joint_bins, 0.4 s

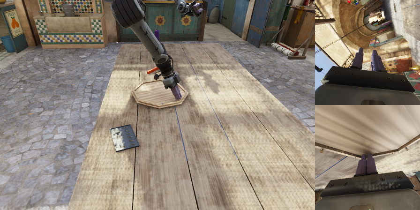R joints 47 63 -110 110 -6 -49 118, 353 -320 36, 44 -8 -89, 26 96 4, 6. L joints 74 70 -121 111 40 46 128, 426 166 411, 20 -96 21, 61 -4 -79, 27. Torso joints 533. Base. Camera 389 -1292 595, -13 83 -54, 99 16 1

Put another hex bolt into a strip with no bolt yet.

127 127 128 126 129 129 128 0 128 128 128 128 128 128 128 72 128 128 128 128
